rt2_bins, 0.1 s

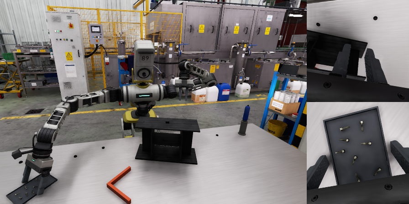R 586 -552 15, 34 -31 -89, -67 -74 0, 108. L 285 221 242, 32 -12 -94, 34 94 0, 26. Base. Camera 1197 -186 570, -92 21 -34, 22 97 1

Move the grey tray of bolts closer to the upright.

0 128 128 129 128 127 128 56 128 128 128 128 128 128 194 128 128 128
